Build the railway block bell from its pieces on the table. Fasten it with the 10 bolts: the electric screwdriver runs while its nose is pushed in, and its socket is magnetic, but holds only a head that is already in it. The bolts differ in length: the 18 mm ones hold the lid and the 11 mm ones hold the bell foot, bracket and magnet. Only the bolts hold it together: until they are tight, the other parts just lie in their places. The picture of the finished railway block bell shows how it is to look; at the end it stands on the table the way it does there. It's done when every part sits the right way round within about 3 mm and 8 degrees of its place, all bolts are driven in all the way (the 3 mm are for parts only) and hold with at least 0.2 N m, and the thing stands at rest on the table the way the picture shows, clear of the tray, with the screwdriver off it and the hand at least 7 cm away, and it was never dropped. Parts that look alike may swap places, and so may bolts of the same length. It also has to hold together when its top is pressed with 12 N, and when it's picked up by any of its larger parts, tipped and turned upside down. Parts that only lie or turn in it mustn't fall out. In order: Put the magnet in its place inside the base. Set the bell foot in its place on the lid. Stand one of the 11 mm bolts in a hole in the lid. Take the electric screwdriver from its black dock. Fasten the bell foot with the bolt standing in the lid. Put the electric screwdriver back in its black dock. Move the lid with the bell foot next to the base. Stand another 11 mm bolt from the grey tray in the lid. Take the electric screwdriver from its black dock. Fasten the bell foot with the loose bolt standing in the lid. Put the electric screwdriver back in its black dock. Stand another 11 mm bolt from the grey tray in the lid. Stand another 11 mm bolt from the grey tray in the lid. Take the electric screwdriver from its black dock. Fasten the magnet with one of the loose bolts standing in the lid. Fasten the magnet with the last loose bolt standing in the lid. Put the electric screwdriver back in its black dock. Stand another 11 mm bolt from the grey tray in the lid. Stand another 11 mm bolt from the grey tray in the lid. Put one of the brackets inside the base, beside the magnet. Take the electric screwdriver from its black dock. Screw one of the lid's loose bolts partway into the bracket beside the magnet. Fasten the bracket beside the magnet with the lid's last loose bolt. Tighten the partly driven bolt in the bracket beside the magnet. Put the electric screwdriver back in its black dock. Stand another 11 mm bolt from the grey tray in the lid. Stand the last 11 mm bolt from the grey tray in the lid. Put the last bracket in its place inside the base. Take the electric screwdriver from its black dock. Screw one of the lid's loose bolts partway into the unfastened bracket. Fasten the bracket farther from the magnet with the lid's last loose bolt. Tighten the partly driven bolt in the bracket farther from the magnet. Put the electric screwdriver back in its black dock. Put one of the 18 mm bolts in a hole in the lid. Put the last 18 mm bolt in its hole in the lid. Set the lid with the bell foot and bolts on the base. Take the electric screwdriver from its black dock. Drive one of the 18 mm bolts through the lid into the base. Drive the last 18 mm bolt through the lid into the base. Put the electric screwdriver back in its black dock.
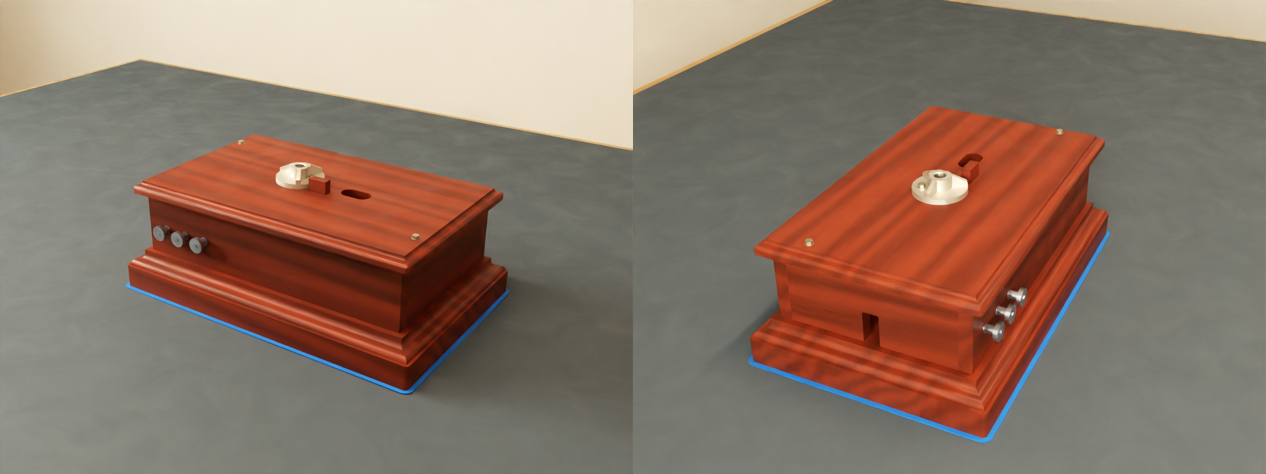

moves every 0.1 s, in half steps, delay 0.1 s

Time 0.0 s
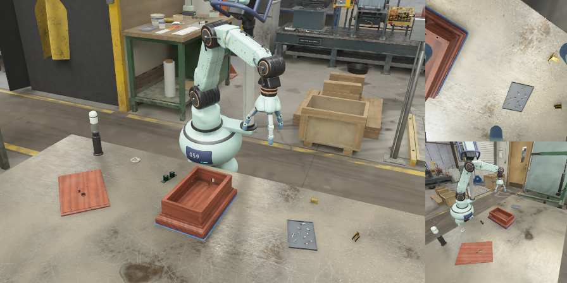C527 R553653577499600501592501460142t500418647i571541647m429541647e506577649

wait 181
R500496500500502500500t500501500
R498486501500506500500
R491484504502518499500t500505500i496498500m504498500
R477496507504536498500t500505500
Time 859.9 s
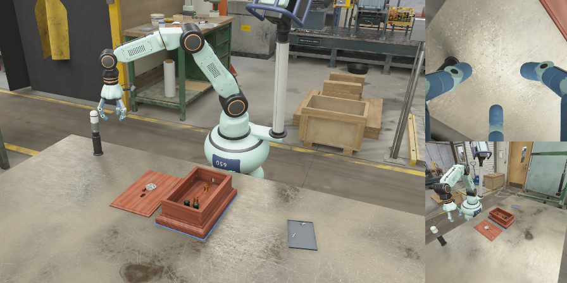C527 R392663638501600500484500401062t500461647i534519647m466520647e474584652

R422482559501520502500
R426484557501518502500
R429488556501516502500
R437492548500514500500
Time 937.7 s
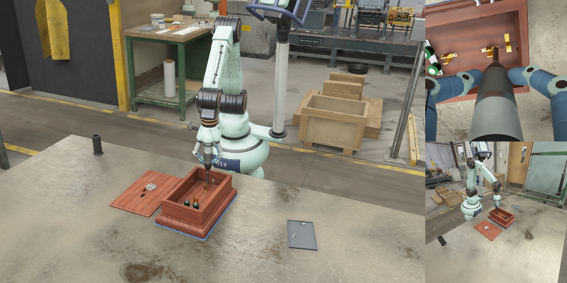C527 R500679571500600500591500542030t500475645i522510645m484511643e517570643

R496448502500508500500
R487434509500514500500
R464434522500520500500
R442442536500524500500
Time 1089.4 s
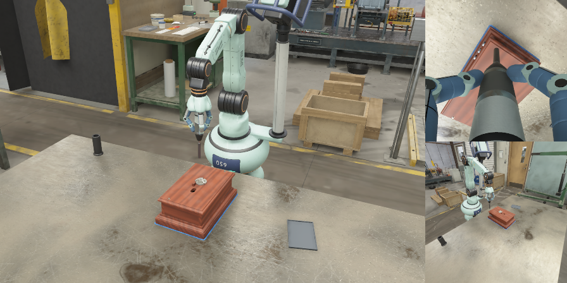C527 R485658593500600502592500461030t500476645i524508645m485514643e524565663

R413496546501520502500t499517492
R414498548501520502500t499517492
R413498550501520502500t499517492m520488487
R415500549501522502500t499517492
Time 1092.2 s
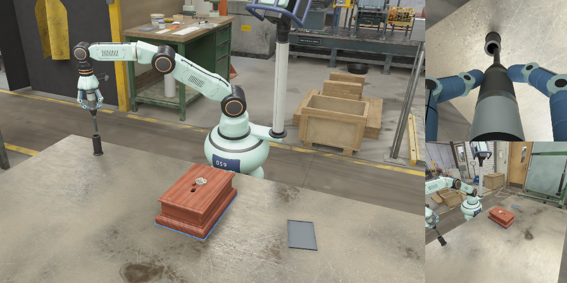C527 R364663659503600501513501401030t500477645i524508645m485514644e448609662

Rt499516493
Rt499516493
Rt499516492
Rt499516492
Rt499516492
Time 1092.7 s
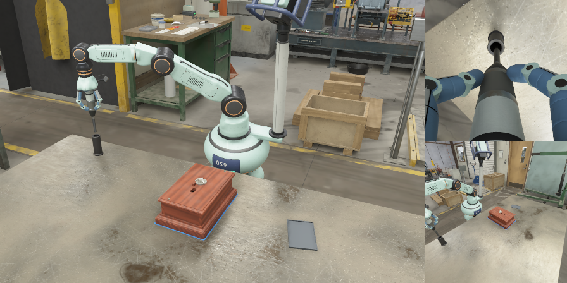C527 R363663659502600501512501401030t500477645i524508645m485514644e448609662

Rt499516493
Rt499516493m520487487
Rt499516493
Rt500517492m517485489
R501506502
R499520503m518485488
R499540503
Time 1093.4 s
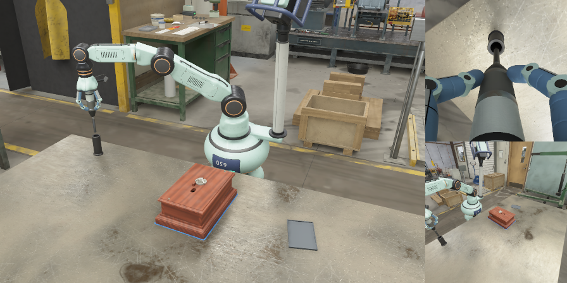C527 R363665660502600501512501401030t500477645i523509645m484513644e448609662

R500560500
R502568499
R502572499
R502566499
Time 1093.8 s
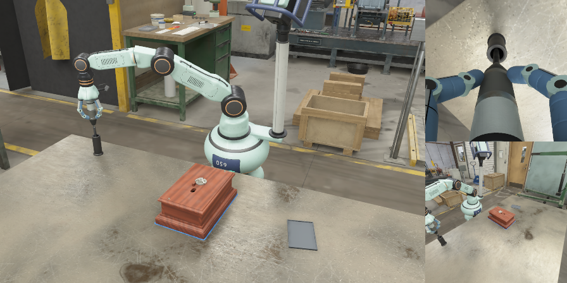C527 R363678660502600501512501401030t500477645i522509645m483512644e448610661

R500554500
R500538500
R501524502
R501512502
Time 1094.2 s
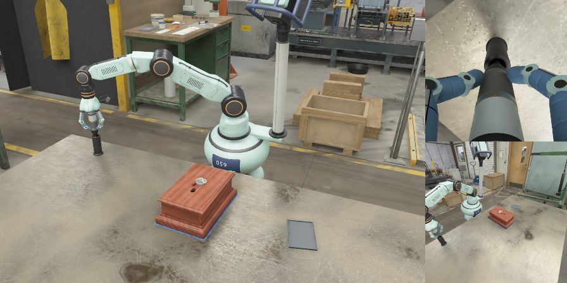C527 R363690660503600501512501401030t500477645i522509645m483512644e447612661

R500502500
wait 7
Rt500516492i476490487m517488489
Rt500507497i489495496m508494496
Rt500499500i501500500m499500500
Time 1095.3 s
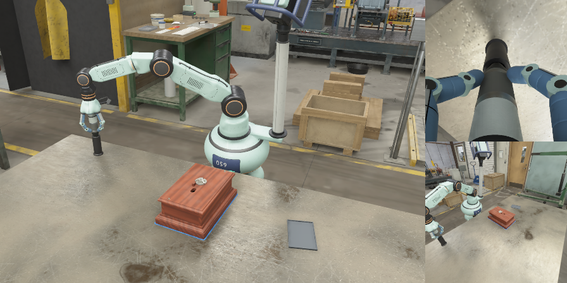C527 R363691660502600501512501401030t500477645i522509645m483512644e447612661

Rt500497500i502501500m498501500
Rt500496500i504502500m497502500
R500496500
hold
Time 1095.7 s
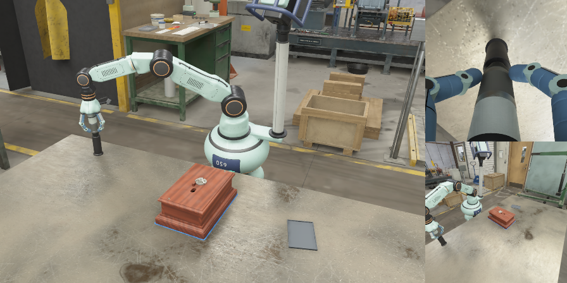C527 R363691660502600501512501401037t500473645i526510646m480514645e447611661

R500502500t500498501i501502501m496501501
Rt500497501i502504501m494502501
Rt500490501i507508501m489505502
R500498500m490504501
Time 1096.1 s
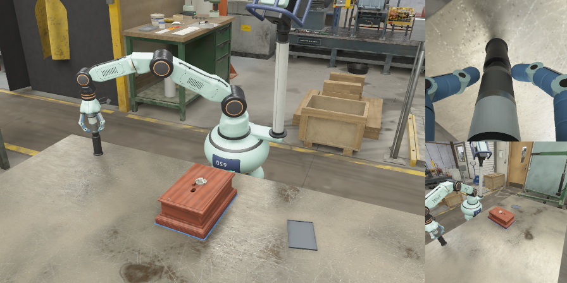C527 R363691660502600501512501401044t500470646i528513646m476515645e447612661

hold
Rt500497500
Ri501501500m498501500
R500498500
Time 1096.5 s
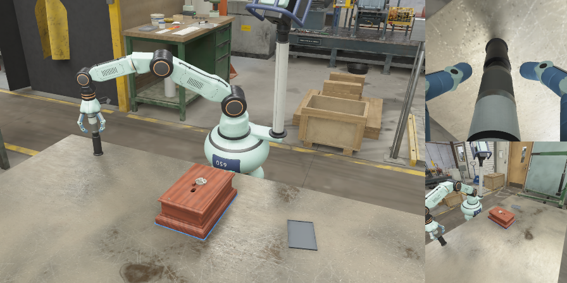C527 R363691660502600501512501401061t500461646i534519647m467519646e447612661

hold
hold
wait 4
R500490500
R500478500
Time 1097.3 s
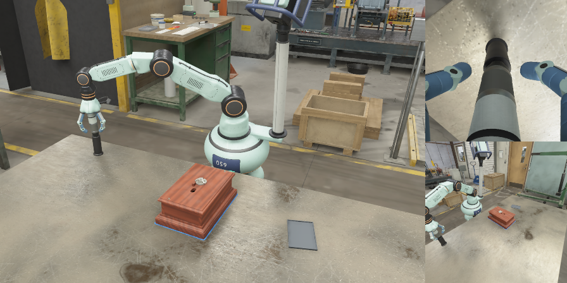C527 R363690660502600501512501401062t500461646i534519647m466519646e447611661

R500458500
R502440499
R502424499
R501412502
